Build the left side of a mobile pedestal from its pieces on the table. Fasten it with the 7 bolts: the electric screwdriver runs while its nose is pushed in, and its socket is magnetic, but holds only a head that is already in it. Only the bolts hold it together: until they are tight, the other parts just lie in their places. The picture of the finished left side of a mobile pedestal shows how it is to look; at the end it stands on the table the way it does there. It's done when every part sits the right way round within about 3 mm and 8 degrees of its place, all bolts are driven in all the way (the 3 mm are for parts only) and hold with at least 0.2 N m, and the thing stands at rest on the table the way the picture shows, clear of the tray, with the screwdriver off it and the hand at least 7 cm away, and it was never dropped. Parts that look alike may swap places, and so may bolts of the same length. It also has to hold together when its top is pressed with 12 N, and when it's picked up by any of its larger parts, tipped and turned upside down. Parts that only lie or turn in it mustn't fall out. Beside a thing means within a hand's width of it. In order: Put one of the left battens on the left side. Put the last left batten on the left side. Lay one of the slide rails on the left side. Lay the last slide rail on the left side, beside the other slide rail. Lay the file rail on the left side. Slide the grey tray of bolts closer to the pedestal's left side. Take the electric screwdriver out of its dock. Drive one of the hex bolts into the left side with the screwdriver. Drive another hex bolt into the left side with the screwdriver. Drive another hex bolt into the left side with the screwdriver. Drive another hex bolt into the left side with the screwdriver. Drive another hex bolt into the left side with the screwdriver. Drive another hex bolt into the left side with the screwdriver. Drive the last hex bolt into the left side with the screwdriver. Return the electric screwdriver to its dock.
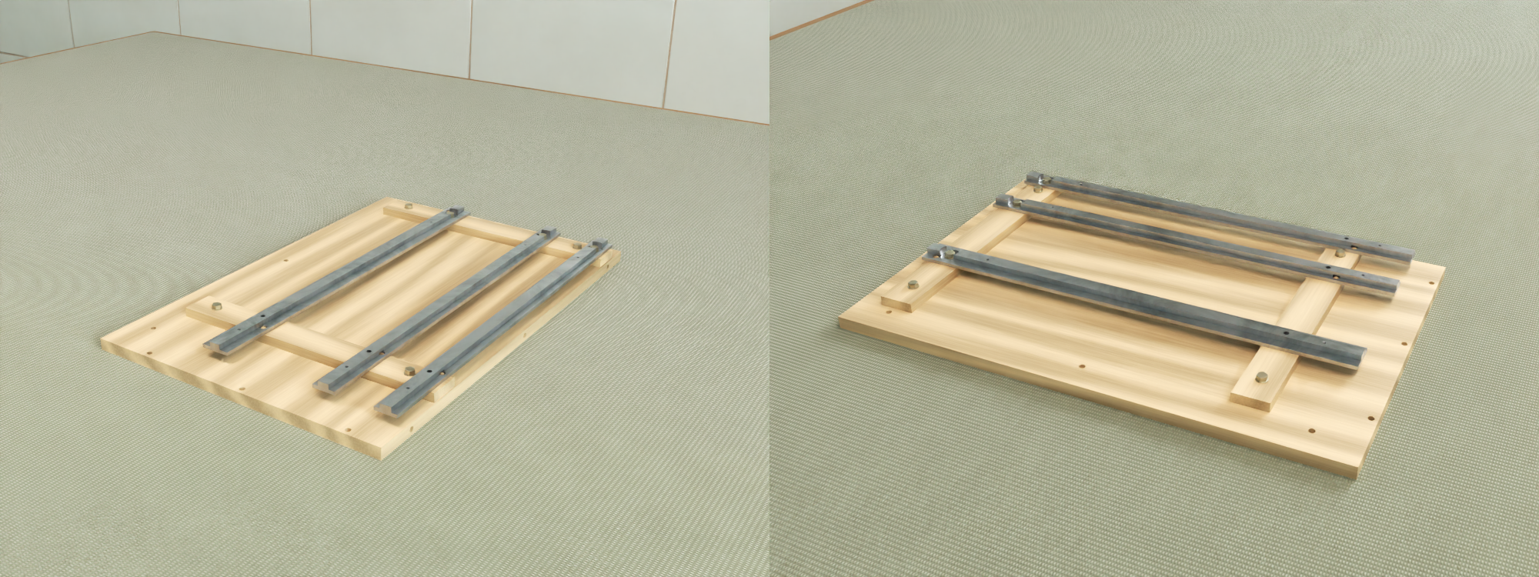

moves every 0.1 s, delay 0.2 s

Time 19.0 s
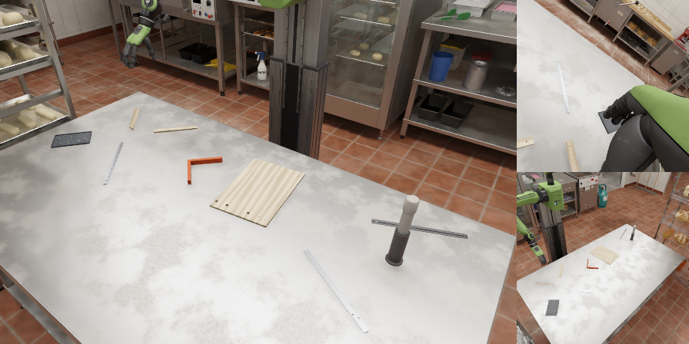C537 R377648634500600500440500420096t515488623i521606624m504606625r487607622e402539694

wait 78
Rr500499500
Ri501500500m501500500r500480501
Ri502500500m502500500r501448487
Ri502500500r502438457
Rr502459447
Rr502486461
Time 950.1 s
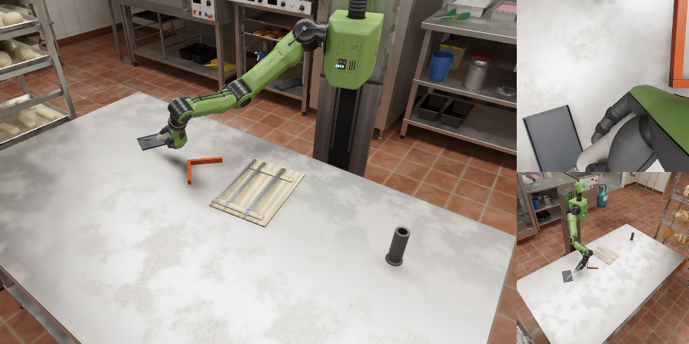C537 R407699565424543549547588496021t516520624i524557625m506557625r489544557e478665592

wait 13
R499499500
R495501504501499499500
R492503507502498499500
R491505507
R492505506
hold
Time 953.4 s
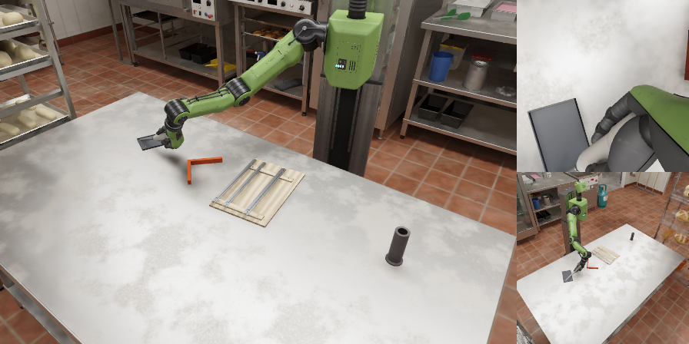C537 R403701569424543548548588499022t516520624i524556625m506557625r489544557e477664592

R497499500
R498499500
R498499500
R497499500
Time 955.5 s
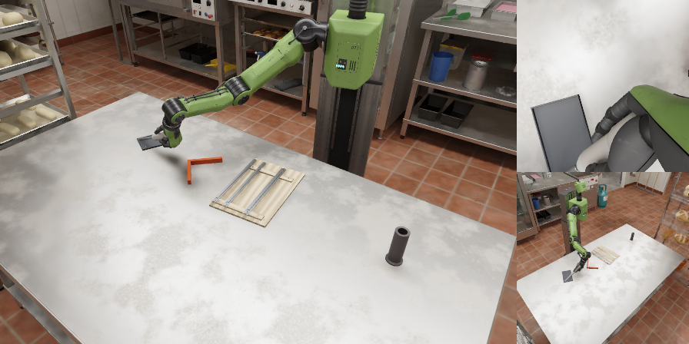C537 R401701569424543548549587500021t516520624i524557625m506557625r489544557e476662592

hold
R498501500
hold
hold
hold
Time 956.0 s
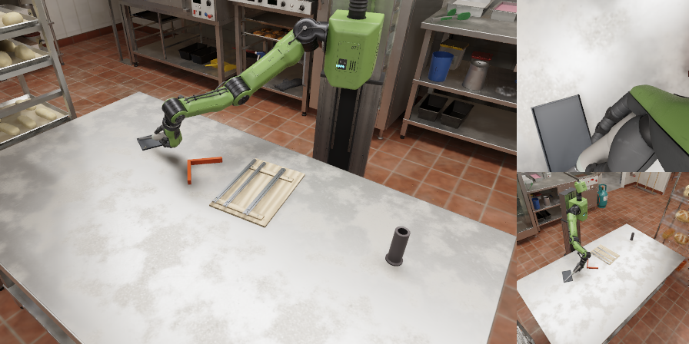C537 R401701569424543548549587500021t516520624i524557625m506557625r489544557e476662592

R497500501
R497499501
R497497501
R497496501t499520496
hold
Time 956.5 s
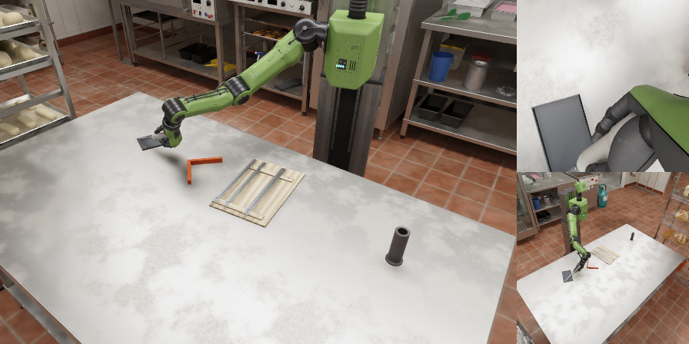C537 R401700569424543548549587500021t516520624i524557625m506557625r489544557e476662592

R498498501
hold
R499498501
R501498501
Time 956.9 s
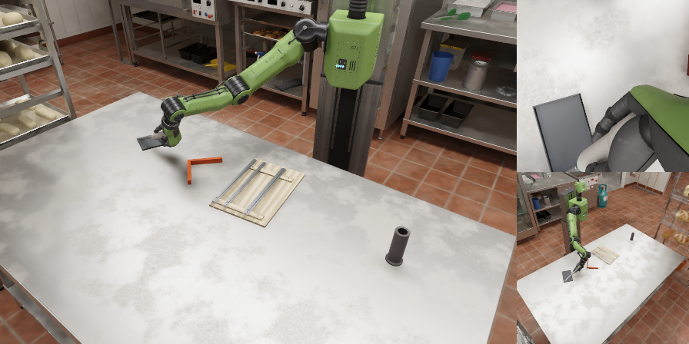C537 R401699569424544548550587500021t516521624i524557625m506558625r489544557e475661591

R502498499
R504499498
R506498497
R506498497
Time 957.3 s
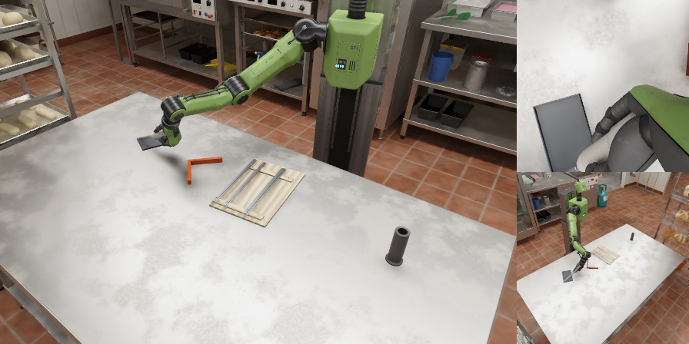C537 R401699569424544548550587499021t516521624i524557625m506558625r489544557e475662591

R506499497r500499499
R507500498
R509499499501499499500
R510498502503499498500
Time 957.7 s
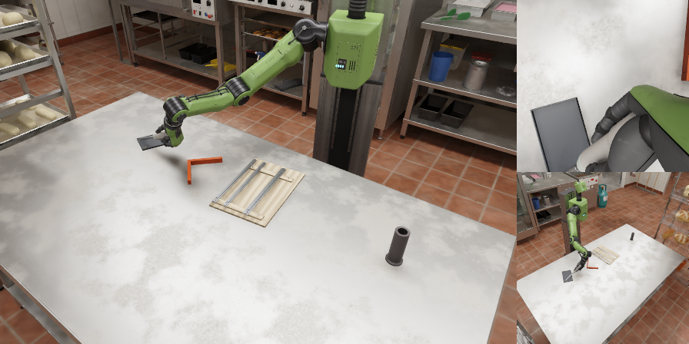C537 R404699568424544548550587500022t516521624i524557625m506558625r489544557e476663592

R510498504504498498500
R508498505503498498500
hold
hold
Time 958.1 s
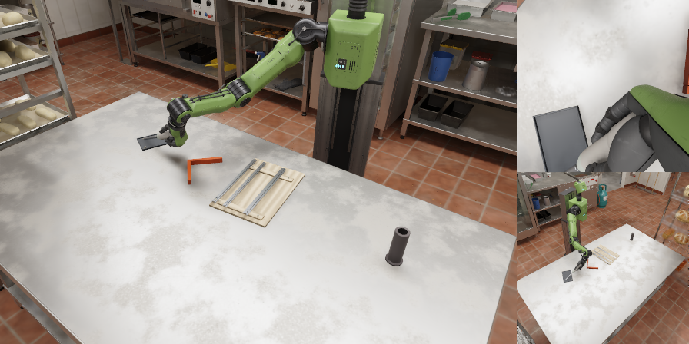C537 R408699569424544548552585505022t516521624i524557625m506558625r489544557e477665593

R501499500500501500500
hold
R501499500500500500500
hold
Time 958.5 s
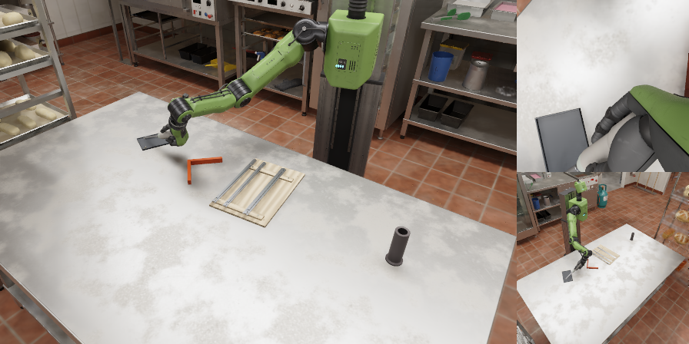C537 R408699569424544548552585505022t516521624i524557625m506558625r489544557e477665593

hold
hold
hold
hold
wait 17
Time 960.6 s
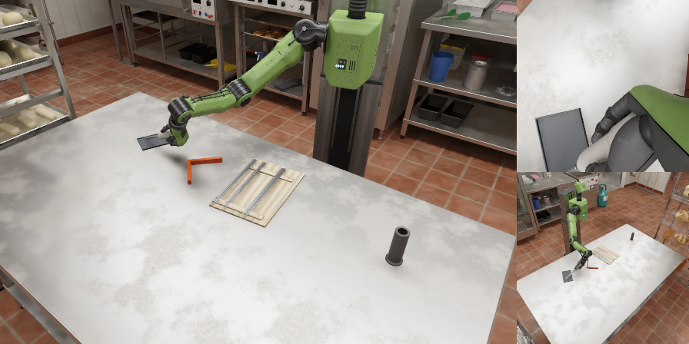C537 R408699569424544548552585505022t516521624i524557625m506558625r489544557e477665593

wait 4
R501496498499501501500
R502492494497502502500
R504488490496504503500
R506486488495506503500
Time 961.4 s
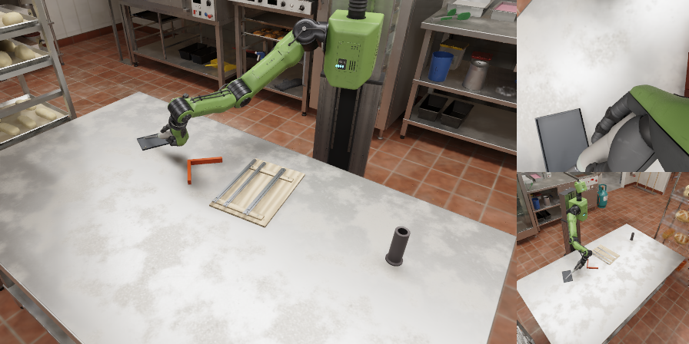C537 R408698569424543548552586504022t516521624i524557625m506558625r489544557e477665593

R509486481492508504500
R512487474489509506500
R516488469487511506500
R517489467486512505500
